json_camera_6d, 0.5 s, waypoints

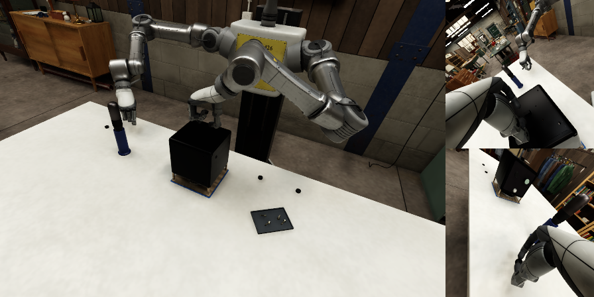R -398 -117 1009, -7 78 62, 33 60 -72, 2, tips 18 38 122, 19 65 123, 7 48 69, -11 46 62. L -54 -73 684, -8 76 65, 91 32 -27, 11, tips 17 -31 122, 18 -70 123, 7 -47 78, -11 -44 70. Base. Camera 599, 7 -78 -62
{"right": {"position": [-0.398, -0.117, 1.009], "rotation": [0.940, -0.158, 0.303, 0.335, 0.602, -0.725], "gripper": 0.002, "thumb": [0.018, 0.038, 0.122], "index": [0.019, 0.065, 0.123], "middle": [0.007, 0.048, 0.069], "ring": [-0.011, 0.046, 0.062]}, "left": {"position": [-0.054, -0.073, 0.684], "rotation": [0.409, -0.567, 0.715, 0.909, 0.321, -0.266], "gripper": 0.011, "thumb": [0.017, -0.031, 0.122], "index": [0.018, -0.070, 0.123], "middle": [0.007, -0.047, 0.078], "ring": [-0.011, -0.044, 0.070]}, "base": [0.000, 0.000, 0.000]}

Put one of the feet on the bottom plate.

{"right": {"position": [-0.361, -0.141, 0.942], "rotation": [0.940, -0.158, 0.304, 0.336, 0.601, -0.725], "gripper": 0.000, "thumb": [0.018, 0.043, 0.120], "index": [0.019, 0.061, 0.122], "middle": [0.007, 0.048, 0.070], "ring": [-0.011, 0.045, 0.062]}, "left": {"position": [0.038, -0.060, 0.692], "rotation": [0.282, -0.726, 0.627, 0.956, 0.272, -0.115], "gripper": 0.015, "thumb": [0.016, -0.028, 0.123], "index": [0.018, -0.073, 0.124], "middle": [0.007, -0.048, 0.081], "ring": [-0.011, -0.044, 0.071]}, "base": [0.000, 0.000, 0.000]}
